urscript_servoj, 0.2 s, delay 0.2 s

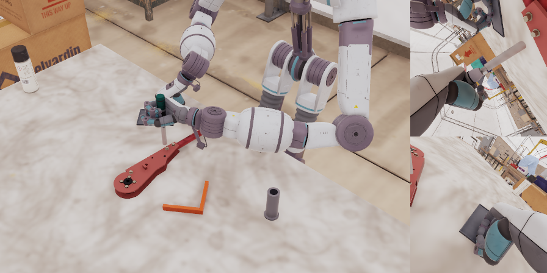R joints -2 39 -28 129 -10 -91 84, 400 -273 763, -1 2 -100, 74 -67 -2, 0, tips 24 48 132, 28 68 135, 9 56 78. L joints 34 27 -51 104 -66 13 12, 633 -146 975, 88 -48 5, 48 88 -5, 0, tips 47 -77 128, 30 -52 80, 8 -50 80. Torso joints 547. Base. Camera 1337 900 1970, -52 -54 -66, -70 71 -3
servoj([-0.0280, 0.6886, -0.4838, 2.2460, -0.1721, -1.5841, 1.4600]) # right
rq_move(255) # right
set_thumb([0.024, 0.048, 0.132]) # right
set_index([0.028, 0.068, 0.135]) # right
set_middle([0.009, 0.056, 0.078]) # right
servoj([0.5884, 0.4672, -0.8960, 1.8222, -1.1587, 0.2300, 0.2088]) # left
rq_move(255) # left
set_thumb([0.047, -0.077, 0.128]) # left
set_index([0.030, -0.052, 0.080]) # left
set_middle([0.008, -0.050, 0.080]) # left
set_torso([0.547])
set_base([0.000, 0.000, 0.0000])

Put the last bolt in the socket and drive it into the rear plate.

servoj([-0.0785, 0.6319, -0.4207, 2.2465, -0.2200, -1.5708, 1.3972]) # right
rq_move(254) # right
set_thumb([0.025, 0.052, 0.131]) # right
set_index([0.028, 0.064, 0.133]) # right
set_middle([0.009, 0.055, 0.079]) # right
servoj([0.5952, 0.4745, -0.9052, 1.8276, -1.1617, 0.2197, 0.2218]) # left
set_thumb([0.046, -0.080, 0.126]) # left
set_index([0.031, -0.059, 0.073]) # left
set_middle([0.008, -0.050, 0.079]) # left
